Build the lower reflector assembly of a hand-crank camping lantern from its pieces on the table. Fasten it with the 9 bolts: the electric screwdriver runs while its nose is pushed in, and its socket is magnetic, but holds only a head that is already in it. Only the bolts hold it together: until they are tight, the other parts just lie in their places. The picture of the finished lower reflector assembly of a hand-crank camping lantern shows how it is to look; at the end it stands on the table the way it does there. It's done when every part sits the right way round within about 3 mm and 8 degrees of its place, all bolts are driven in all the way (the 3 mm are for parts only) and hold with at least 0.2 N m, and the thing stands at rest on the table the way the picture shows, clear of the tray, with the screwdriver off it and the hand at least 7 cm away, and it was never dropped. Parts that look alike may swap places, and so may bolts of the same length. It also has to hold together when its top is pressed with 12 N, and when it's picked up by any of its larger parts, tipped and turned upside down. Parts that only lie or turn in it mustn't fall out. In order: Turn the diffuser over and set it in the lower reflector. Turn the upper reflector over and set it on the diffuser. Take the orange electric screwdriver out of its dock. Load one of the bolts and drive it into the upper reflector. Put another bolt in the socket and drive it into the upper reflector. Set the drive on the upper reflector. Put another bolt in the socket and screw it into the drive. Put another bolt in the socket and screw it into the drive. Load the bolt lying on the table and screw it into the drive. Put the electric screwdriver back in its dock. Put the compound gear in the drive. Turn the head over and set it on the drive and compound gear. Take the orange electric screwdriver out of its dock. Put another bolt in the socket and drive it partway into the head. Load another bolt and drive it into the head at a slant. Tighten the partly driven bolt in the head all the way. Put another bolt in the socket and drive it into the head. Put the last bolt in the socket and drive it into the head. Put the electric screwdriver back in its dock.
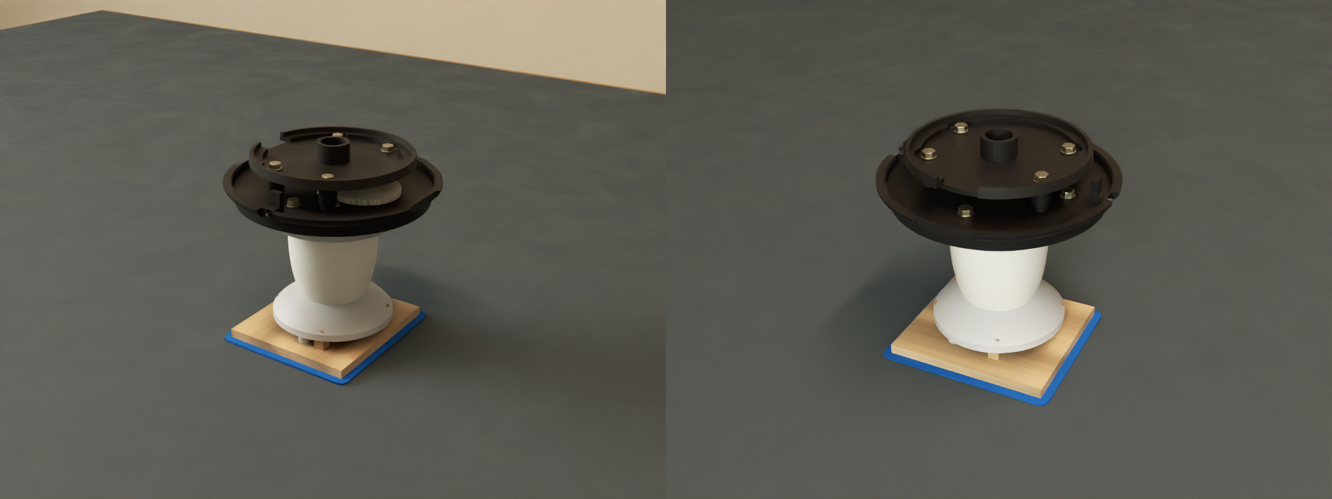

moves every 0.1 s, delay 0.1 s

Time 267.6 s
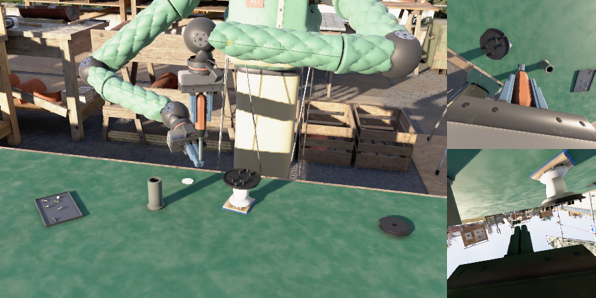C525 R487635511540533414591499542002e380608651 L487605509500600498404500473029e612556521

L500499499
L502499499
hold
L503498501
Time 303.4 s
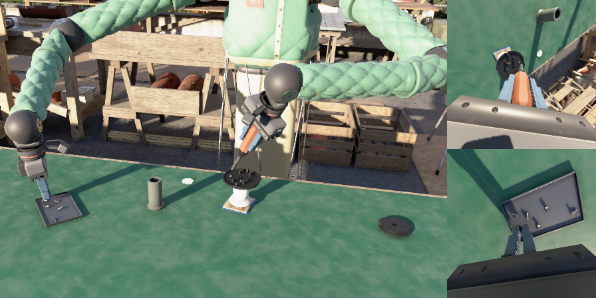C525 R378663506512599504539499408008e367570626 L516616500469587539445450567029e649567532

R501501500500502500500
R501502501
R501502501500501501500
R501502501
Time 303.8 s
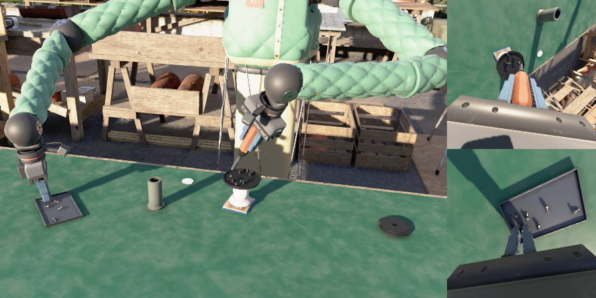C525 R378664506512599504537499407008e368571626 L516616500469587539445450567029e649567532

R501502501
R501501501
R501498501
hold
hold
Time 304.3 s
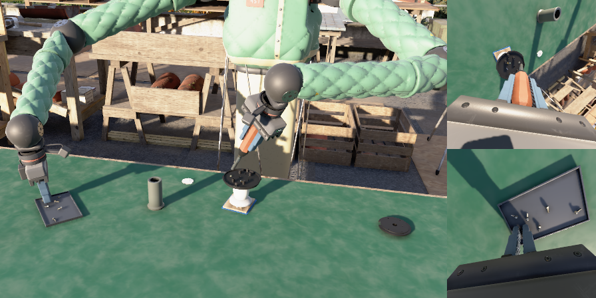C525 R378665506512599504537499407008e368571626 L516616500469587539445450567029e649567532

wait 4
R501498500500500500492
hold
hold
R501498501
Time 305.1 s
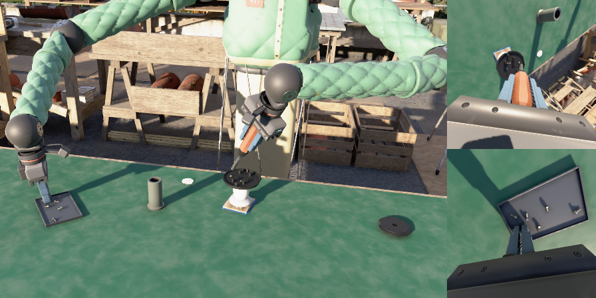C525 R378665506512599504537499407002e368571626 L516616500469587539445450567029e649567532

hold
hold
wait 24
R501497501
R501494501
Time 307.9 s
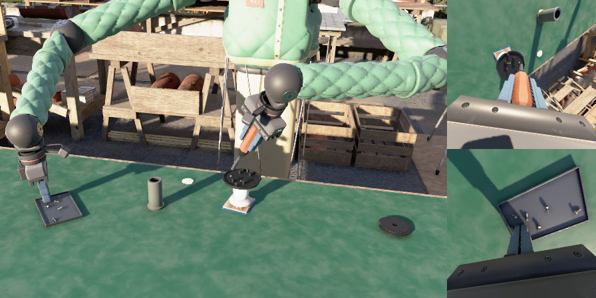C525 R378665506512599504537499407002e368571626 L516616500469587539445450567029e649567532

R502489501499500500500
R505483501498499500500
R509479501497497499500
R516478501495494498500
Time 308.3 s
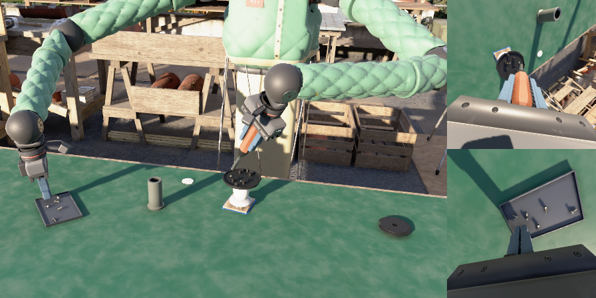C525 R379660506512599502538498408002e366569628 L516616500469587539445450567029e649567532

R522479501493491497500
R527481502491489497500
R530482502489488497500
R532483502488488497500
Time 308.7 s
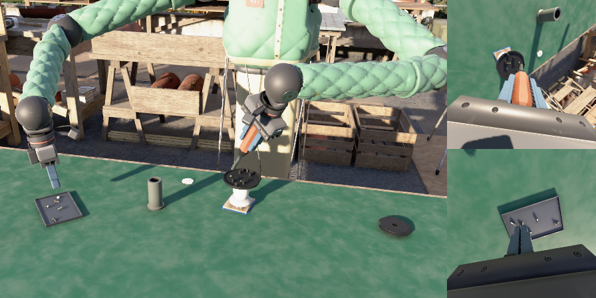C525 R389652506516598493551485415002e363567634 L516616500469587539445450567029e649567532

R532485502488488497500
R532487502488488498500e499501504
R532488502488488499500
R532488502488488499500
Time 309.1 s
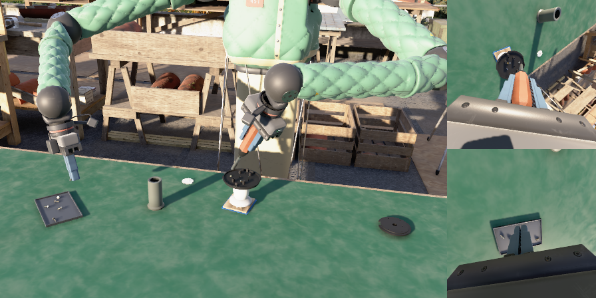C525 R403646506521595478564470430002e361566640 L516616500469587539445450567029e649567532

R533489502487488499500 L501497501500499500500
R532489502487488500500 L499496502500497498500
R532490502487488501500 L497495503499495496500
R532491502487489501500 L494492504499492494500
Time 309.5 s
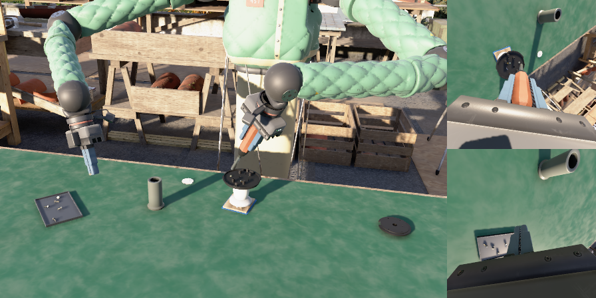C525 R417642506526590465576458450002e360566644 L515615500470587538442451565029e648566532

R532491502486489501500 L492490504499489493500
R532491503486489502500 L492490505499487492500
R532493503487490502500 L491490505499486491500
R532493502487490503500 L491489505498486491500
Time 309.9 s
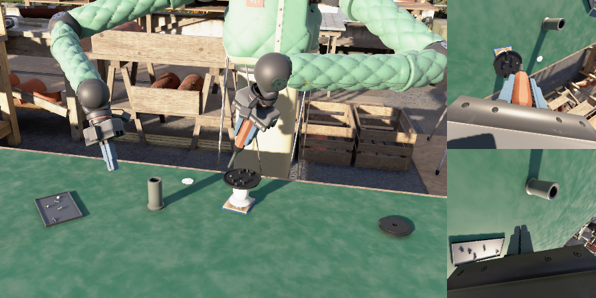C525 R431639507530582452584453472002e360568646 L512612501474591531426460554029e645562529

R533493502486490503500e504508496 L490489505498485491500
R532493503486491503500 L490490505498485492500
R531493503486491504500 L490490505497485492500
R532494503486491505500 L489490505497485492500
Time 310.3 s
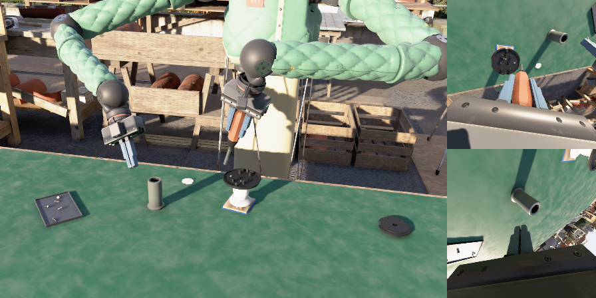C525 R444636508534573441589454494002e361571647 L507609503481595523411473537029e639557526

R532494503485492505500 L489489505497485492500e479488491
R530494502485492505500 L490490505497485493500
R531495503486492505500 L489490506496485494500
R533495503486493506500 L489490506496484494500
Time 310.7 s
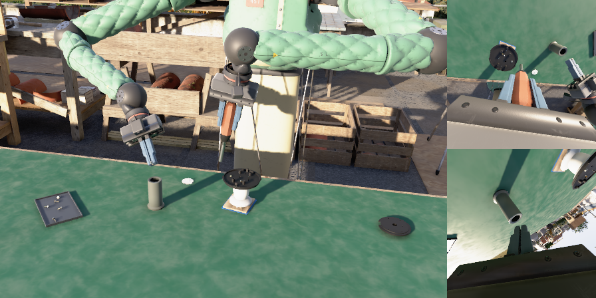C525 R458634508537562430591463515002e364579647 L502605504488598514402485516029e633552523

R532496502485494506500 L489490506496484494500
R532498503485494506500 L489490505496484494500
R531499504485494507500 L489491505496485494500
R532500504485495508500 L488493506495486495500e477492495
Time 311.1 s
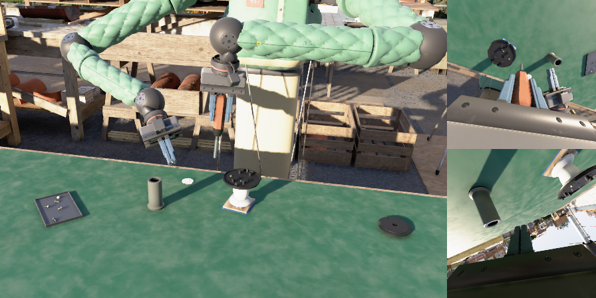C525 R472633509539549422592477531002e370590648 L497602506495600505400495492029e625549521

R531500504485496507500 L488494506495487496500
R528500503486496506500 L489496505497490497500
R523500502489496506500 L491499504498494498500
R517500502493498504500 L493500503499497500500
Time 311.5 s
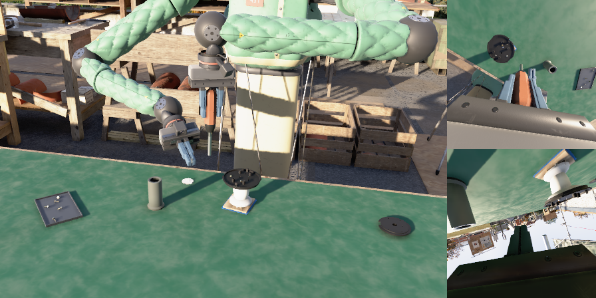C525 R484634510540537416591494541002e378603649 L492601508500600499403500475029e617546520

R511500501495499502500 L496500501
R506499501 L499499501500500500500
Re503504498
hold
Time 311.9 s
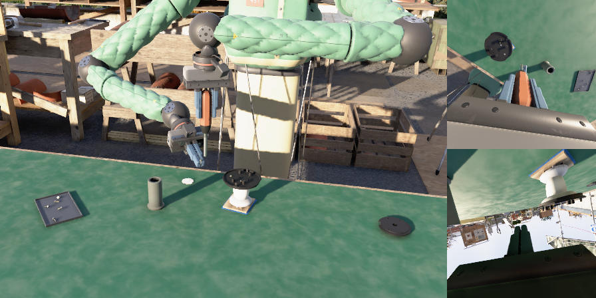C525 R488634510540533414591499542002e380607650 L490602508500600498404500474029e616547519

hold
hold
R501499501
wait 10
L500498501
hold
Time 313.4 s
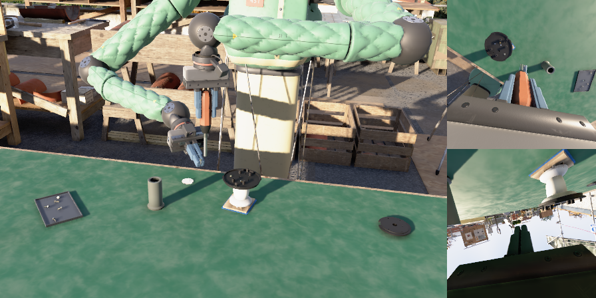C525 R488635511540533414591499542002e381607651 L490602509500600498404500474029e616547519

L499499501
L498499502
L498500502
L498500502
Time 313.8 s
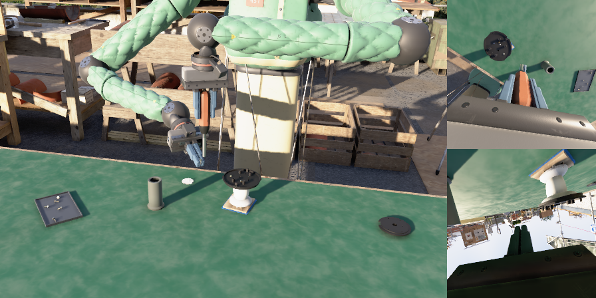C525 R488635511540533414591499542002e381607651 L489602509500600498404500474029e615547519

L498500502
L499500502
L500501501
R501498501 L500502501
